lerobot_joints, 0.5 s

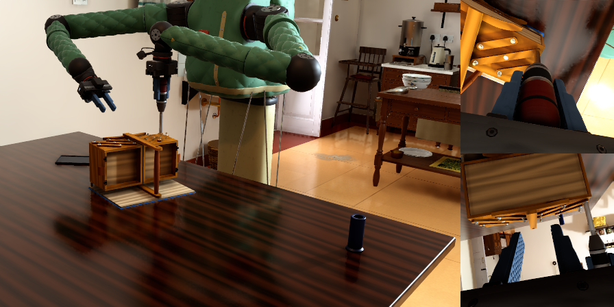R joints 79 53 -99 117 -71 27 140, 673 -46 238, 8 83 -56, -99 10 0, 33. L joints 72 46 -74 129 81 -100 170, 582 128 297, 0 0 -100, -100 0 0, 35. Torso joints 755. Camera 1955 1449 631, -78 -57 -27, -60 80 5
{"right_j1.pos": 79.2, "right_j2.pos": 52.5, "right_j3.pos": -98.6, "right_j4.pos": 117.3, "right_j5.pos": -71.0, "right_j6.pos": 26.9, "right_j7.pos": 139.5, "right_grip.pos": 30, "left_j1.pos": 71.6, "left_j2.pos": 46.3, "left_j3.pos": -73.7, "left_j4.pos": 129.2, "left_j5.pos": 81.5, "left_j6.pos": -99.7, "left_j7.pos": 170.3, "left_grip.pos": 32, "t1.pos": 755.0}

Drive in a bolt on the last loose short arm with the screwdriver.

{"right_j1.pos": 79.2, "right_j2.pos": 52.5, "right_j3.pos": -98.5, "right_j4.pos": 117.3, "right_j5.pos": -71.0, "right_j6.pos": 26.9, "right_j7.pos": 139.5, "right_grip.pos": 30, "left_j1.pos": 71.5, "left_j2.pos": 46.3, "left_j3.pos": -73.8, "left_j4.pos": 129.1, "left_j5.pos": 81.3, "left_j6.pos": -99.6, "left_j7.pos": 170.2, "left_grip.pos": 23, "t1.pos": 754.8}
